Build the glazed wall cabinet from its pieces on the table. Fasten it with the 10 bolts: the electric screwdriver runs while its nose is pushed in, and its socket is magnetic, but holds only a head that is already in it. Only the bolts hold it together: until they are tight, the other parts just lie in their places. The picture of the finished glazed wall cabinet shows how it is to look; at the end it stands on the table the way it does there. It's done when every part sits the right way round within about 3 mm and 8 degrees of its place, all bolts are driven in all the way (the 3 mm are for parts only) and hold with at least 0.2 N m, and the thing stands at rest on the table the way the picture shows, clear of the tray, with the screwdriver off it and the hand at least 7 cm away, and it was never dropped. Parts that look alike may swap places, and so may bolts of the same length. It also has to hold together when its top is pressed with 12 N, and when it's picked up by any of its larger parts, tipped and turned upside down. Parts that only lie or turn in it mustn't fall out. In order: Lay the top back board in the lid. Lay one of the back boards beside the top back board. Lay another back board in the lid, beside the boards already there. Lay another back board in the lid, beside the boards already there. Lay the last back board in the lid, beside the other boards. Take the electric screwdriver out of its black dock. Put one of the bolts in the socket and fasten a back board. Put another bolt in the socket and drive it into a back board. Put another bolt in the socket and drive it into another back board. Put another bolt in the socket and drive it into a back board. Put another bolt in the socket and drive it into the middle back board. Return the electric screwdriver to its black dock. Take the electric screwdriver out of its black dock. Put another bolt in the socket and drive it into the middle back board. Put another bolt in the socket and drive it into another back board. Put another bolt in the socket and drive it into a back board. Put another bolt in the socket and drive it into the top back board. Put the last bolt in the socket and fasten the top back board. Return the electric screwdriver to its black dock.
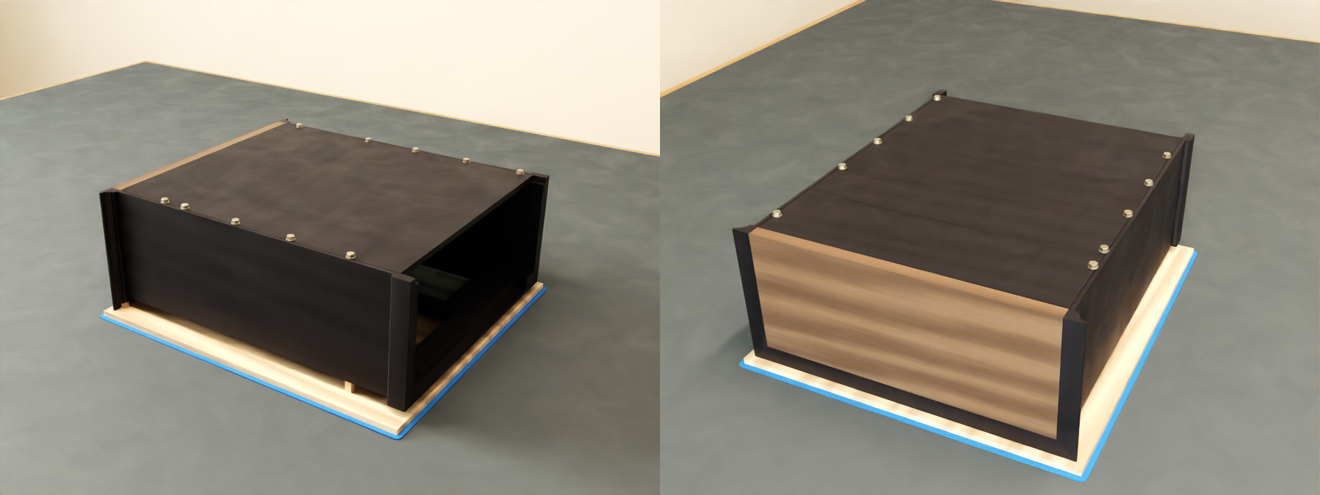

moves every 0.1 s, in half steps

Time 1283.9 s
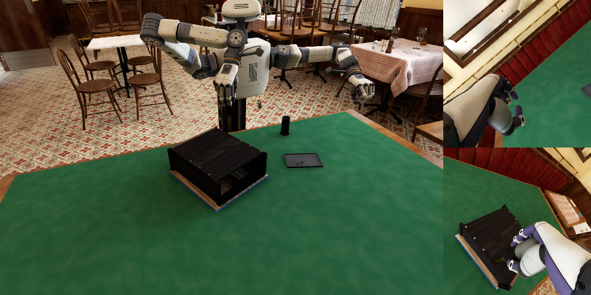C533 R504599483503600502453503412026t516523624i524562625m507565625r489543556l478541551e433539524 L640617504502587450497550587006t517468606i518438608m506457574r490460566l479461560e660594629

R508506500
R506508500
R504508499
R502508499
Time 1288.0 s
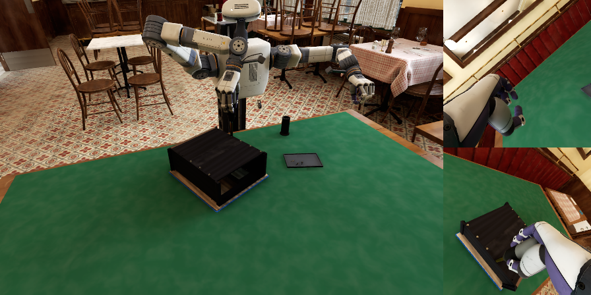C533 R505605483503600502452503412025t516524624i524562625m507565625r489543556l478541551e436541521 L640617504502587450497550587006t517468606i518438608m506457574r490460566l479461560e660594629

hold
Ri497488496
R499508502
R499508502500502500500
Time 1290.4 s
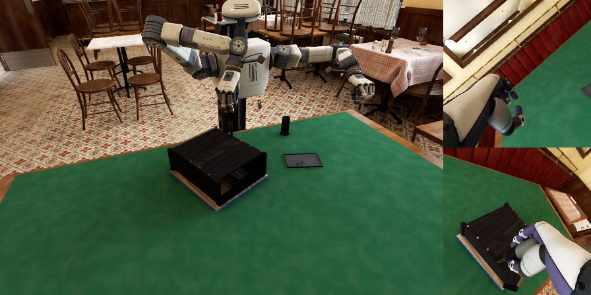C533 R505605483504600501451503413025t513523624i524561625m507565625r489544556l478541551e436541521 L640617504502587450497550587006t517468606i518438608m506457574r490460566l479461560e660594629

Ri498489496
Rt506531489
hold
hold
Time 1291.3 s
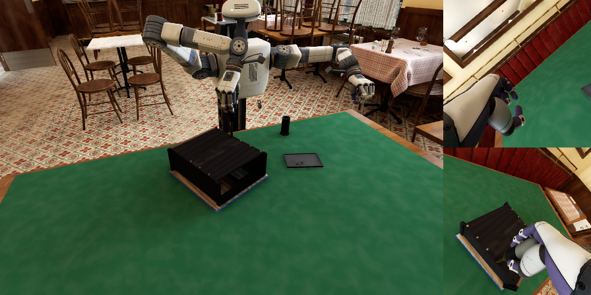C533 R505605483504600501451503413025t515523624i524561625m507565625r489544556l478541551e436541521 L640617504502587450497550587006t517468606i518438608m506457574r490460566l479461560e660594629

hold
Rt505531489i497488496
hold
hold
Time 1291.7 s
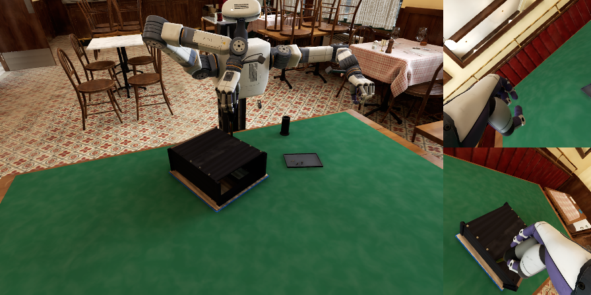C533 R505605483504600501451503413025t515523624i523562625m507565625r489544556l478541551e436541521 L640617504502587450497550587006t517468606i518438608m506457574r490460566l479461560e660594629

R500502500t505529490i498489496m499485493
R500498500t505528491m499485494
R500494500t504527491i498490496m499486494
R500492500t503526492
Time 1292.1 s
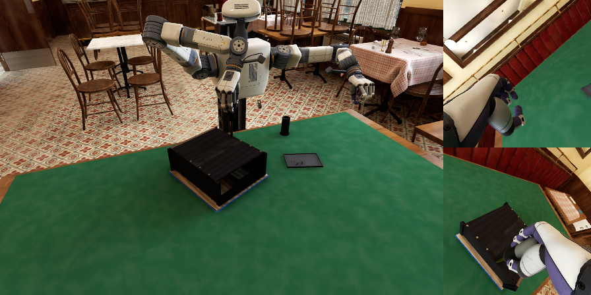C533 R505605483504600501451503413026t517523624i523562625m506565625r489544556l478541551e436541521 L640617504502587450497550587006t517468606i518438608m506457574r490460566l479461560e660594629

R500486500
R502480501i499490497m500487495
R502474501
R499474502t501525493
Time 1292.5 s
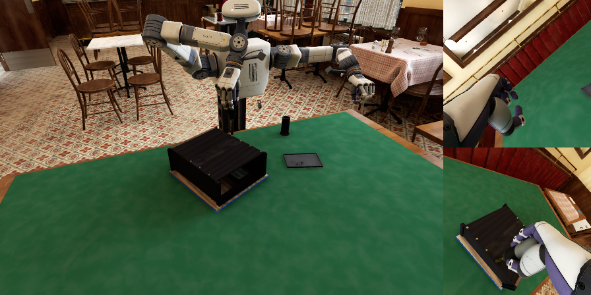C533 R506602483504600501451503413026t518524624i524563625m506565625r489544556l478541551e436540522 L640617504502587450497550587006t517468606i518438608m506457574r490460566l479461560e660594629

R500480500
R500488500
hold
hold
Rt500524493
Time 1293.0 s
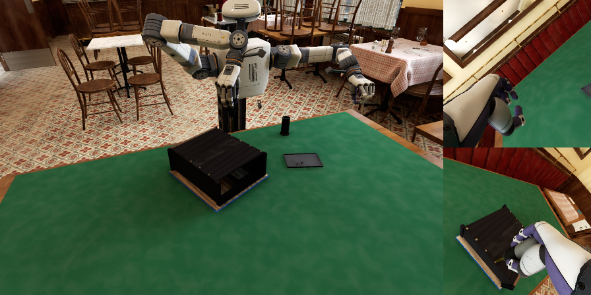C533 R505600483504600501451503413026t517524624i524563626m507565625r489544556l478541551e435540522 L640617504502587450497550587006t517468606i518438608m506457574r490460566l479461560e660594629

hold
hold
hold
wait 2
Rt500524493
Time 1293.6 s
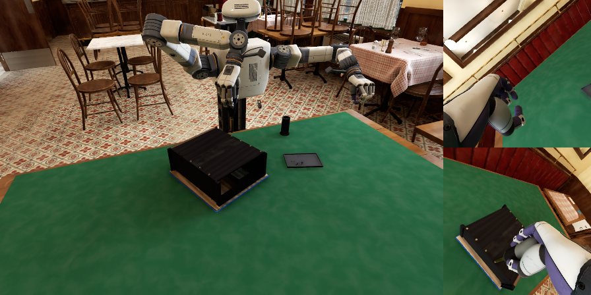C533 R505600483504600501451503413026t517524624i524563625m507565625r489544556l478541551e435540522 L640617504502587450497550587006t517468606i518438608m506457574r490460566l479461560e660594629

hold
hold
hold
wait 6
Rt500524493
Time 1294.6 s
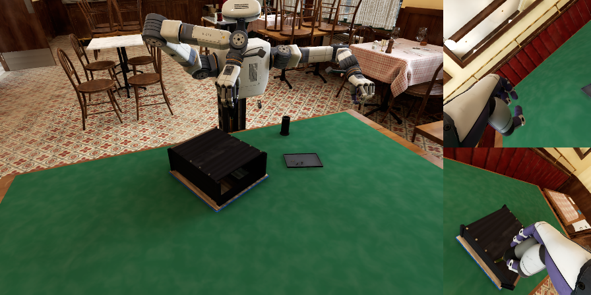C533 R505600483504600501451503413026t516524624i524562625m507565625r489544556l478541551e435540522 L640617504502587450497550587006t517468606i518438608m506457574r490460566l479461560e660594629

hold
Rt500524492
hold
Ri498491497
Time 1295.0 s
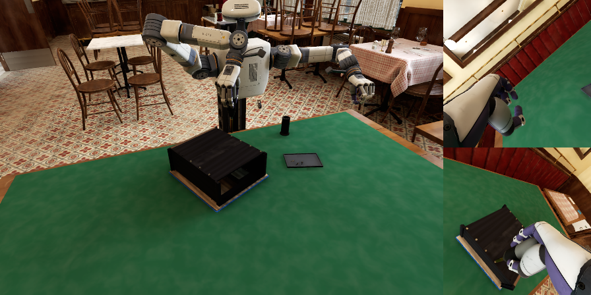C533 R505600483504600501451503413026t515523624i524562625m507565625r489544556l478541551e435540522 L640617504502587450497550587006t517468606i518438608m506457574r490460566l479461560e660594629

hold
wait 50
R500488500
R500466500
R500450500
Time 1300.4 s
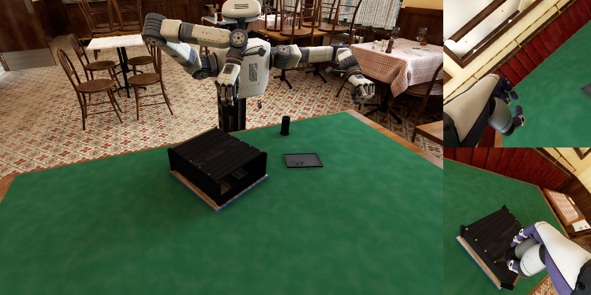C533 R505598483504600501451503413026t515523624i524562625m507565625r489544556l478541551e435539523 L640617504502587450497550587006t517468606i518438608m506457574r490460566l479461560e660594629

R499448502
R499462502e500486513
R498478499
hold
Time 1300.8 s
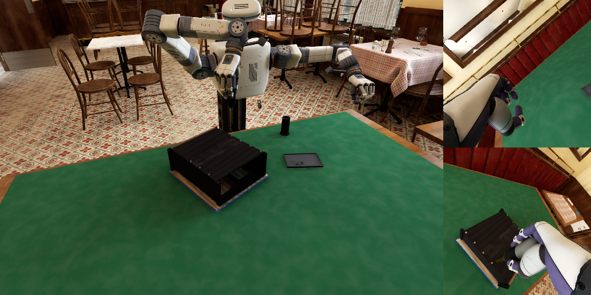C533 R505590483504600501451503413026t515523624i524562625m507565625r489544556l478541551e435537525 L640617504502587450497550587006t517468606i518438608m506457574r490460566l479461560e660594629

hold
hold
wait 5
B500495500
B500484500
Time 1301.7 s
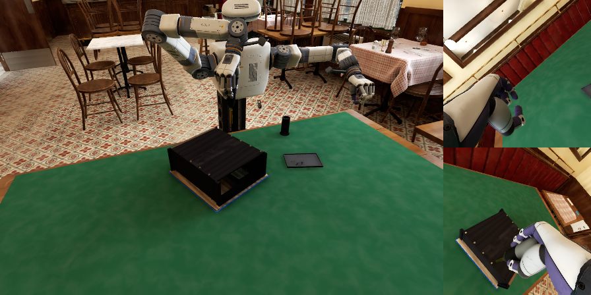C533 R505590483504600501451503413026t515523624i524562625m507565625r489544556l478541551e435537525 L640617504502587450497550587006t517468606i518438608m506457574r490460566l479461560e660594628

B500469500
B500456499
B500447499
B500442499
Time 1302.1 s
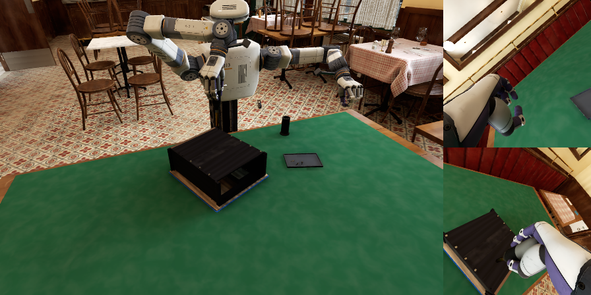C533 R491590479504600501450502413026t515523624i524562625m507565625r489544556l478541551e418537520 L626617499502587450497550587006t517468606i518438608m506457574r490460566l479461560e643594623

R502498501 B501439499
B501442499
B500449500
B500459500
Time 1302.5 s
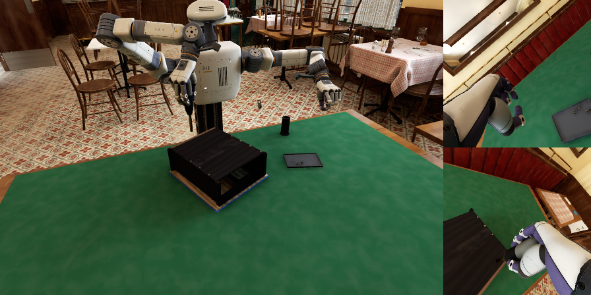C533 R463590470504600501450503413026t515523624i524562625m507565625r489544556l478541551e394537513 L598617490502587451498550587006t517468606i518438608m506457574r490460566l479461560e620594615

B500473500
B500487499
hold
hold
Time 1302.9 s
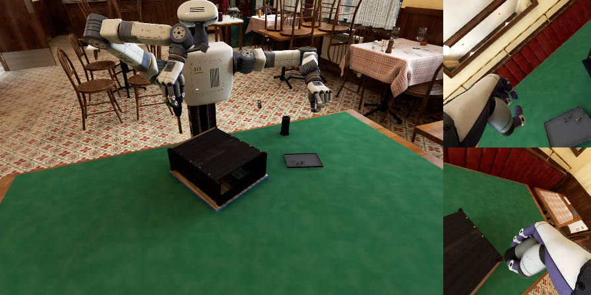C533 R456590468504600501450503413026t515523624i524562625m507565625r489544556l478541551e386537511 L591617488502587450498550587006t517468606i518438608m506457574r490460566l479461560e612594613

hold
hold
hold
hold
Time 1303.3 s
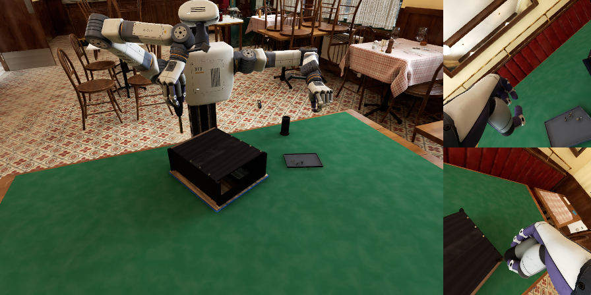C533 R457590468504600501450503413026t515523624i524562625m507565625r489544556l478541551e387537511 L591617488502587450498550587006t517468606i518438608m506457574r490460566l479461560e612594613

hold
hold
hold
hold
hold
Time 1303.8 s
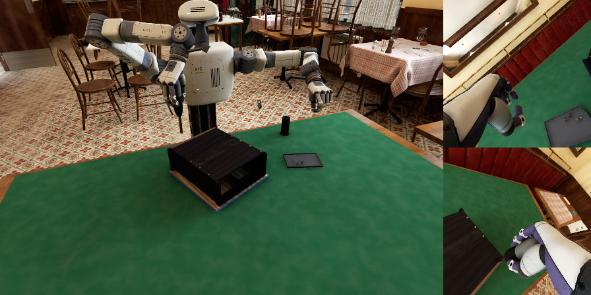C533 R457590468504600501450503413026t515523624i524562625m507565625r489544556l478541551e387537511 L591617488502587450498550587006t517468606i518438608m506457574r490460566l479461560e612594613

hold
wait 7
L499506498502506501500
L494516492506518502500
L491526487510530501500
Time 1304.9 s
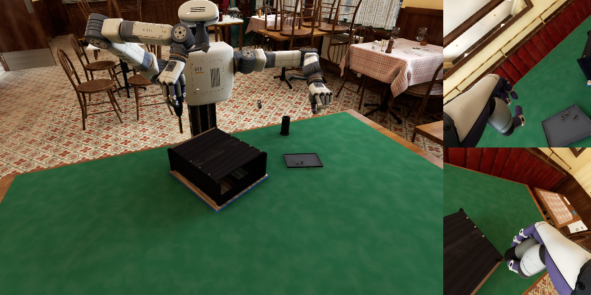C533 R457590468504600501450503413026t515523624i524562625m507565625r489544556l478541551e387537511 L591619488499588452502548588006t517468606i518438608m506457574r490460566l479461560e612595612

Rt502524492 L491528483512536502500
L491528483512536502500
Rt502524493 L488530484512536502500
L488530484511536499500
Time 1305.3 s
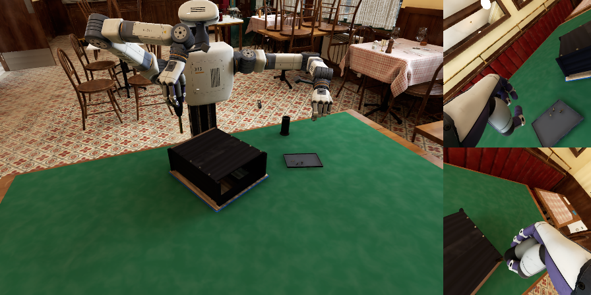C533 R457590468504600501450503413026t516523624i524562625m507565625r489544556l478541551e387537511 L588625484486592463526540588006t517468606i518438608m506457574r490460566l479461560e613598605

L487528481511538499500
L487528481511538499500
L485532481513538498500
L485532481511536497500
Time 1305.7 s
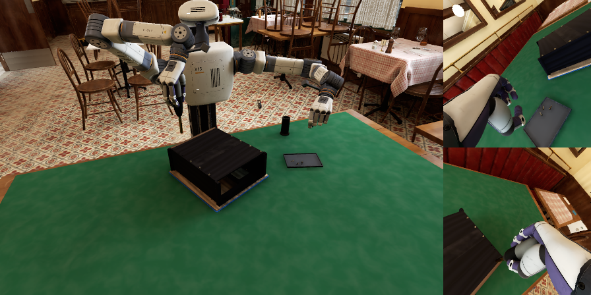C533 R457590468504600501450503413026t516523624i524562625m507565625r489544556l478541551e387537511 L585632481479595475549532581006t517468606i518438608m506457574r490460566l479461560e613604594

L485530481511536497500
L486528483512536495500
L486528483512536495500
L486530483511536493500
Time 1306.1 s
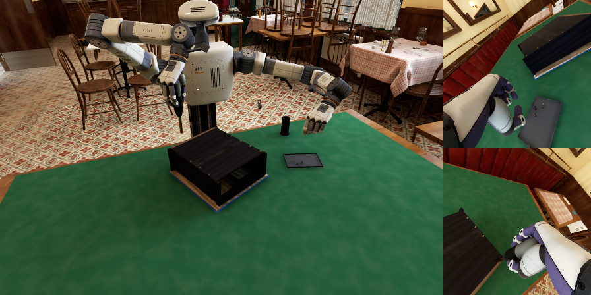C533 R457590468504600501450503413026t516523624i524562625m507565625r489544556l478541551e387537511 L582638478477596488568525569006t517468606i518438608m506457574r490460566l479461560e610609580

L486530483511536493500e481506432
L486530483511536493500
L487530481509536492500
L487530481509536492500
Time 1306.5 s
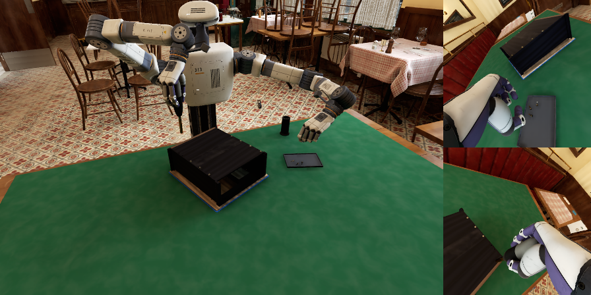C533 R457590468504600501450503413026t516523624i524562625m507565625r489544556l478541551e387537511 L579644475480598500585517550006t517468606i518438608m506457574r490460566l479461560e606610566

L487532481509536490500
L484532483509536490500
L484530483507536490500
L484532485505536489500
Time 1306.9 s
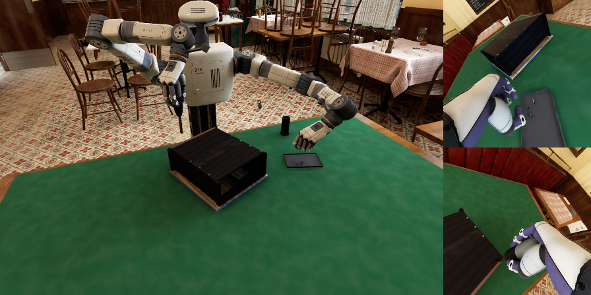C533 R457590468504600501450503413026t516523624i524562625m507565625r489544556l478541551e387537511 L577650472487599510595509528006t517468606i518438608m506457574r490460566l479461560e598610552

L482532484505536489500
L482534484505536489500
L482536484505534489500
L486538490503528490500
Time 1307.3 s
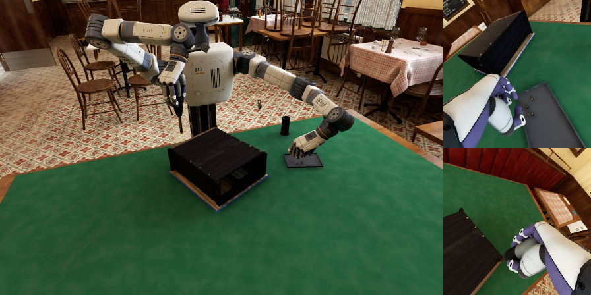C533 R457590468504600501450503413026t516523624i524562625m507565625r489544556l478541551e387537511 L573657469497599515600502505006t517468606i518438608m506457574r490460566l479461560e589610539

L491540495502516494500e474502475
Rt501524492 L498532501
L499516502
hold
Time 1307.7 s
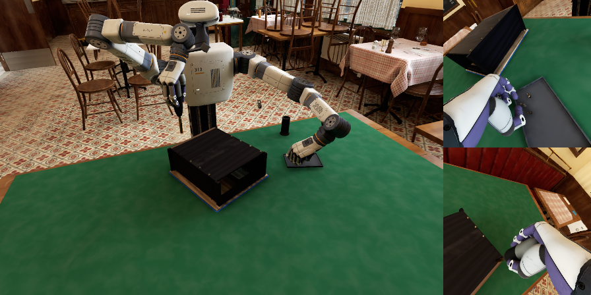C533 R457590468504600501450503413026t516523624i524562625m507565625r489544556l478541551e387537511 L573663469500599516600500500006t517468606i518438608m506457574r490460566l479461560e585611536

Rt501524493 L500500500
hold
L500500500
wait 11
L499504502500498500500
L499508504500496500500
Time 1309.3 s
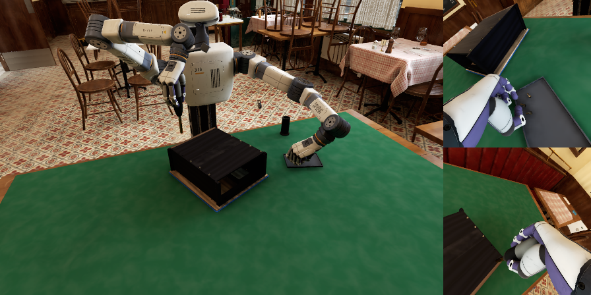C533 R457590468504600501450503413026t516523624i524562625m507565625r489544556l478541551e387537511 L573663469499599515600500501006t517468606i518438608m506457574r490460566l479461560e586611537

L499510504500496500500
L497510503500496500500
L499510504501496498500
L499510502
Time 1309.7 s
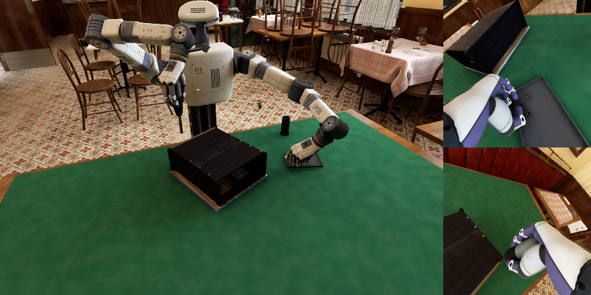C533 R457590468504600501450503413026t516523624i524562625m507565625r489544556l478541551e387537511 L572665469500599516600500504006t517468606i518438608m506457574r490460566l479461560e587612538

L502510501500498500500
L500512500
L500512500
L500510500
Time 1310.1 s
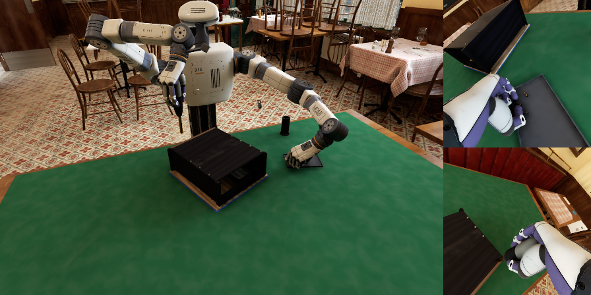C533 R457590468504600501450503413026t516523624i524562625m507565625r489544556l478541551e387537511 L572667469499599516600500505006t517468606i518438608m506457574r490460566l479461560e586613538

Rt500524493 L499508502
L499506502
L499506502
L500508500
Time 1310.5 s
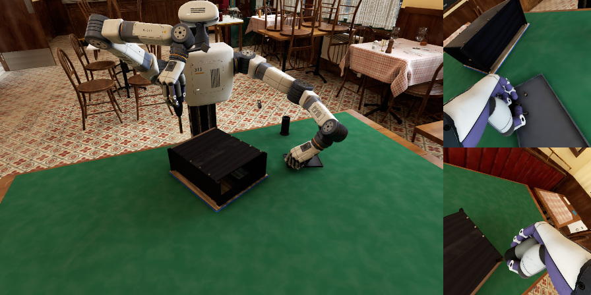C533 R457590468504600501450503413026t515523624i524562625m507565625r489544556l478541551e387537511 L572669469499599516600500505006t517468606i518438608m506457574r490460566l479461560e586614538

Ri499492498 L500500500
Rt501524493
Li499499500
hold
hold
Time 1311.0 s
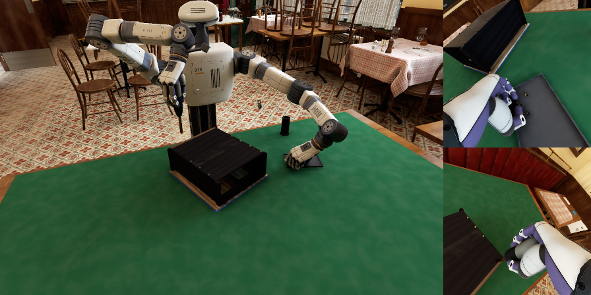C533 R457590468504600501450503413026t515523624i524562626m507565625r489544556l478541551e387537511 L572668469499599516600500505006t517468606i518437608m506457574r490460566l479461560e586614538

Rt502525493
hold
hold
Rm499486494
hold
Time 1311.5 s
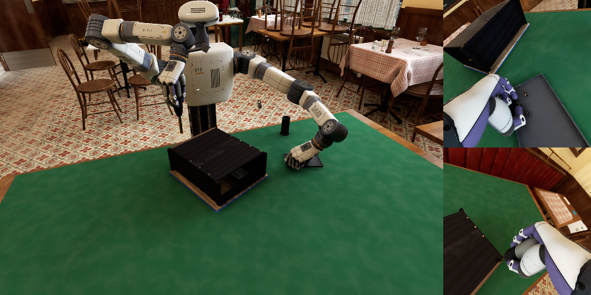C533 R457590468504600501450503413026t515524624i524562626m506565625r489544556l478541551e387537511 L572669469499599516600500505006t517468606i518437608m506457574r490460566l479461560e586614538

L500502500
Lt500495500i501505500
L500504500
hold
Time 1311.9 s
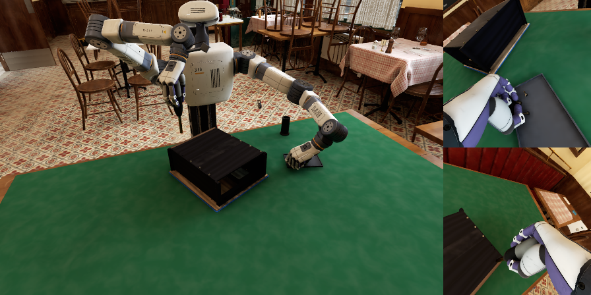C533 R457590468504600501450503413026t515524624i524562626m506565625r489544556l478541551e387537511 L572669469499599516600500505001t517465606i519441608m506457574r490460566l479461560e586614538

Li500505500
hold
Lt500499500i500504500
Lt500504500i501504500
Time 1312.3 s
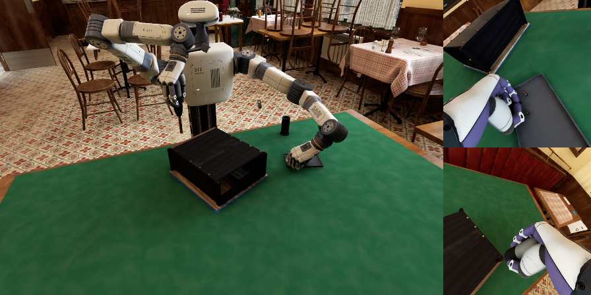C533 R457590468504600501450503413026t515524624i524562626m506565625r489544556l478541551e387537511 L572669469499599516600500505000t518463606i519446607m506457574r490460566l479461560e586614538

Ri498491497 Lt500501500i500501500r500500499
Lt500498499i500502499m500500497r500500497l500500498
hold
Lt500497499i500502499m500500497r500500497l500500497
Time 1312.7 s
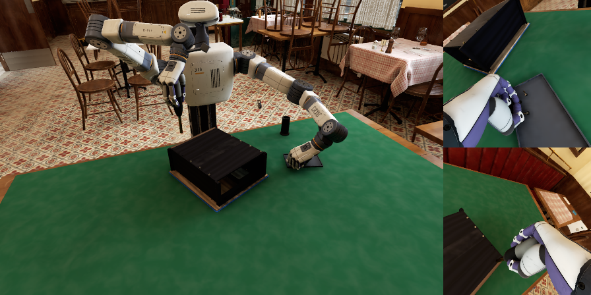C533 R457590468504600501450503413026t515523624i524562626m506565625r489544556l478541551e387537511 L572669469499599516600500505000t518462605i519448606m507457571r491460564l479461558e586614538

Ri499491497 Lt500498500m500500497r500500497
Lm500500497l500500498
Lm500500497r500500497l500500498
Lt500498499i500502499m500500497l500499498
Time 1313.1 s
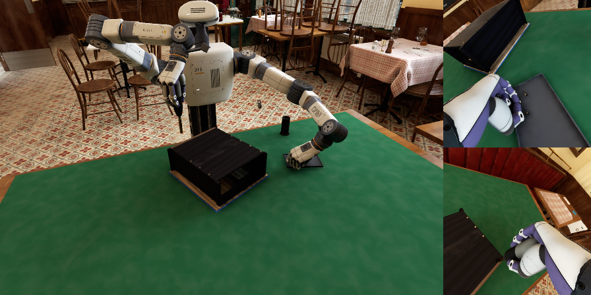C533 R457590468504600501450503413026t515523624i524562626m506565625r489544556l478541551e387537511 L572669469499599516600500505000t518462605i519448607m507456568r491460560l479461555e586614538

Lm500500497r499499498l500499498
Lr499499498l500499498
Lm500499498
Lr500499499l500499499
Ll500499499
Lr500498499
hold
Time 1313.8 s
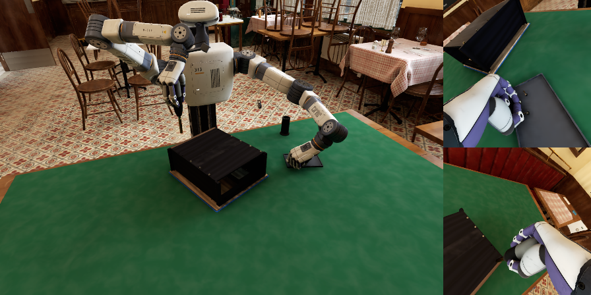C533 R457590468504600501450503413026t515523624i524562626m506565625r489544556l478541551e387537511 L572669469499599516600500505000t518462605i519448607m507455565r490458557l478458552e586614538

hold
hold
hold
hold
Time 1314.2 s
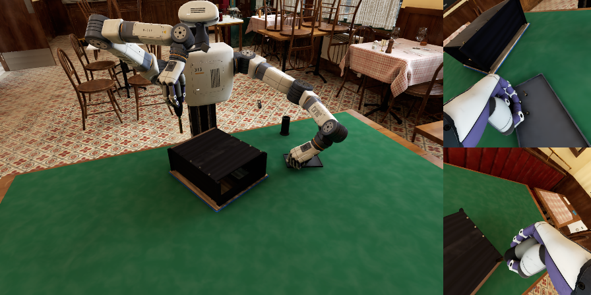C533 R457590468504600501450503413026t515523624i524562626m506565625r489544556l478541551e387537511 L572669469499599516600500505000t518462605i519448606m507455565r490457557l478458552e586614538

hold
hold
hold
hold
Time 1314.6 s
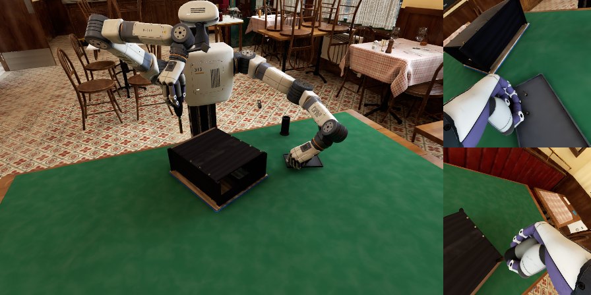C533 R457590468504600501450503413026t515523624i524562626m506565625r489544556l478541551e387537511 L572669469499599516600500505000t518462605i519448606m507455565r490457557l478458552e586614538

hold
Rt502524492
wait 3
Rt502524493
hold
hold
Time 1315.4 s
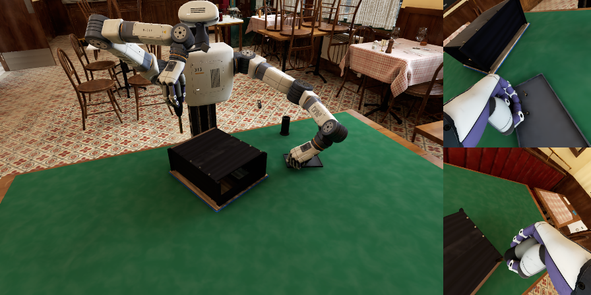C533 R457590468504600501450503413026t516523624i524562626m506565625r489544556l478541551e387537511 L572669469499599516600500505000t518462605i519448606m507455565r490457557l478458552e586614538

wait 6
L500496500
L500482500500498500500
L500470500500492500500
L502468501500480500500
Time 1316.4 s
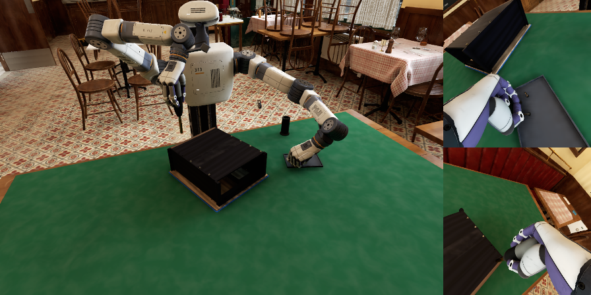C533 R457590468504600501450503413026t516523624i524562626m506565625r489544556l478541551e387537511 L572666469499599516600500507000t518462605i519449606m507455565r490457557l478458552e587613539

L502476501502468501500
L504484501502460501500
Ri498491497 L504488501502460501500
L505488504502460501500
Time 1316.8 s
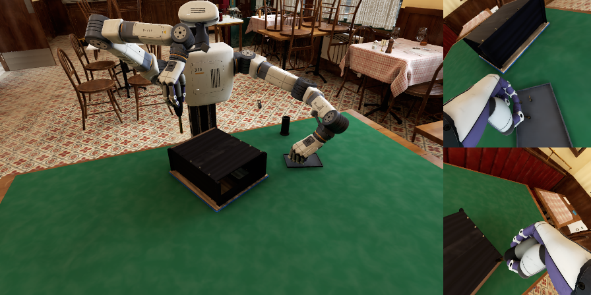C533 R457590468504600501450503413026t516523624i524562626m506565625r489544556l478541551e387537511 L573662469495599516595499531000t518462605i519449606m507455565r490457557l478458552e593614546

R506498500 L505486504504460501500
R527500502499496496500 L505486504506460502500e527494535
R554502502499492489500 L506488502506462502500
R580506499498488485500 L506488502507462504500
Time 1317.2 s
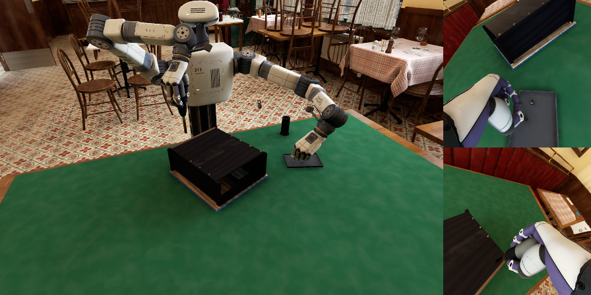C533 R462590468507600501452504412026t516523624i524562626m506565625r489544556l478541551e389537510 L573659470490598518583498555000t518462605i519449606m507455565r490457557l478458552e598613553

R600506495497486482500 L506486502507462504500
R611506494498484480500e562498475 L506486502509462505500t501498500
R614506495498484479500 L506486502508462507500
R612504495499484477500 L504486501510462507500i500502499
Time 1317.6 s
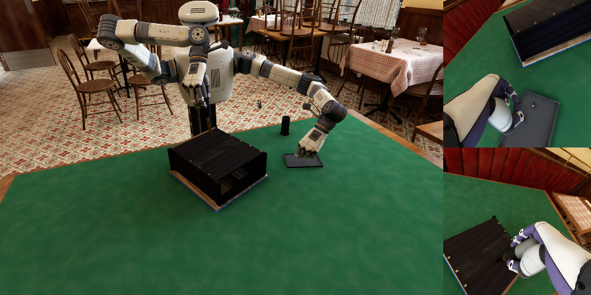C533 R483592467520598501463508408026t516523624i524562626m506565625r489544556l478541551e401537504 L574657470482596520566497575000t518461605i519448607m507455565r490457557l478458552e602612558

R609504493499484477500e560510476 L506486502512462510500t500498499i500503499
R612506490499484477500 L506484502512464510500
R614510489501484477500 L505484504513466512500t500497499
R617510492501484477500e568522475 L506484502512466514500
